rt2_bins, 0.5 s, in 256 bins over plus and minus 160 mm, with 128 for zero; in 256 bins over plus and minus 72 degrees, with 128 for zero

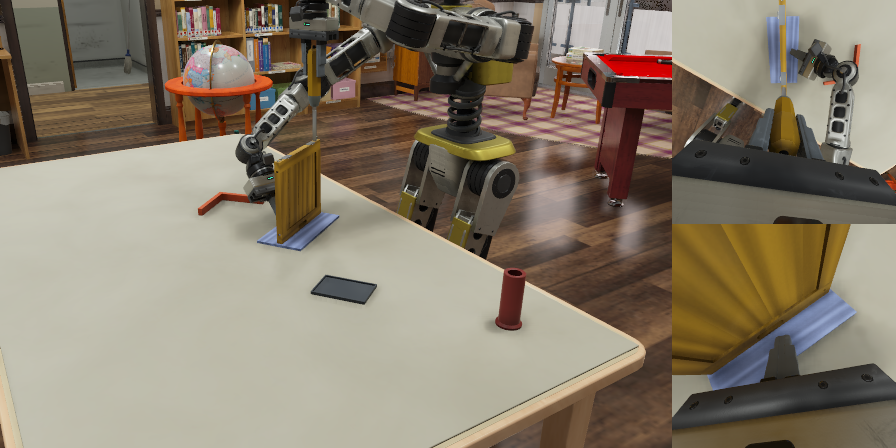R 515 -8 21, -12 70 -70, 98 18 1, 0. L 418 -29 373, 1 1 -100, 37 -93 0, 29. Base. Camera 1139 1286 613, -47 -79 -39, -86 51 0

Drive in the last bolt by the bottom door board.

0 128 128 128 128 128 128 255 128 128 129 128 128 128 252 128 128 128
